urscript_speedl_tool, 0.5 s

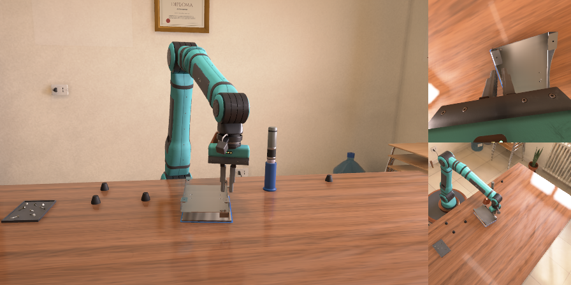R 42 327 948, -3 100 0, -100 -3 4, 12. Base. Camera 418, 0 21 98, 100 -2 0

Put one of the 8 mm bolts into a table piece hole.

speedl(in_tool([0.016, 0.154, -0.001, -0.01, -0.01, 1.24]), a=5)
rq_move(228)
set_base([0.000, 0.000, 0.000])
